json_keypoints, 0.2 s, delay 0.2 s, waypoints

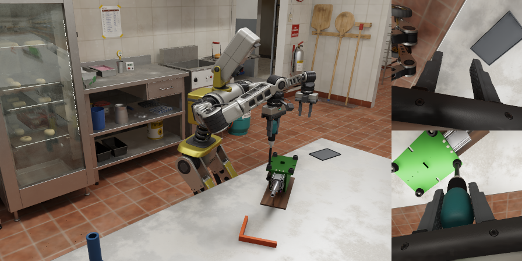R 396 -238 281, 0 0 -100, -27 -96 0, 34. L 405 297 210, 0 0 -100, 100 -1 0, 40. Base. Camera 799 -1554 798, -47 81 -35, 86 51 -1
{"right": {"points": [395.8, -237.8, 400.6, 403.2, -211.6, 280.6, 388.4, -263.8, 280.5]}, "left": {"points": [404.3, 297.7, 330.0, 434.9, 296.9, 210.1, 374.8, 297.4, 209.9]}, "base": [0.0, 0.0, 0.000]}

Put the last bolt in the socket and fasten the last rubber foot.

{"right": {"points": [395.4, -237.8, 399.4, 401.7, -215.9, 279.4, 389.8, -259.2, 279.3]}, "left": {"points": [404.4, 297.7, 329.9, 434.9, 296.9, 210.0, 374.9, 297.3, 209.8]}, "base": [-0.1, 0.0, 0.000]}
